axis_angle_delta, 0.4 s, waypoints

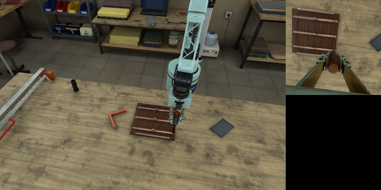R 403 -541 159, 0 0 -100, 77 64 0, 30. Base. Camera 856 -1169 1120, -56 45 -70, 63 78 0

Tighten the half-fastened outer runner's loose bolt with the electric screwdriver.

position: -1.5 -1.2 0.1; rotation: 0.59 -0.81 -0.02 6.7; gripper: 0.0
